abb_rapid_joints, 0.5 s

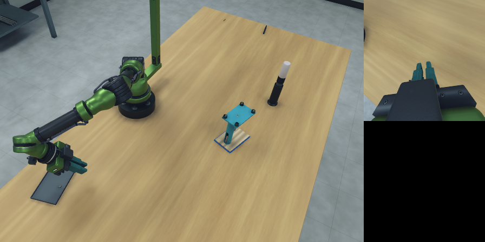R joints 58 64 -63 80 13 135 145, 64 -417 839, 41 42 -81, 63 -77 -7, 12. Camera 613 -773 1724, -30 61 -74, 87 48 4
MoveAbsJ [57.9,63.6,-63.0,80.1,13.0,135.2,145.3], vmax, fine, tool0;
g_MoveTo 12.0;

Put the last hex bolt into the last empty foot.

MoveAbsJ [63.3,75.4,-74.0,69.8,29.7,132.2,148.3], vmax, fine, tool0;
